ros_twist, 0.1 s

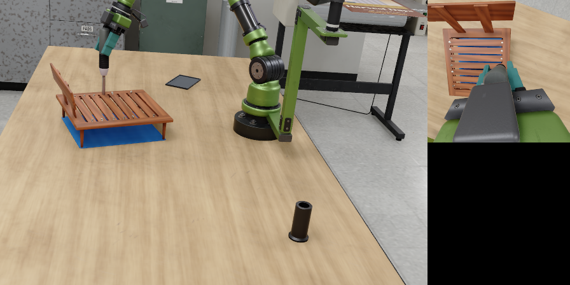R 522 -66 229, 39 22 -90, 50 -87 0, 36. Camera 432 1802 748, -14 -90 -40, -99 11 10

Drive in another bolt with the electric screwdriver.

twist: {linear: {x: 0.000, y: 0.000, z: 0.000}, angular: {x: 0.00, y: 0.00, z: 0.00}}
gripper: {position: 0.027}
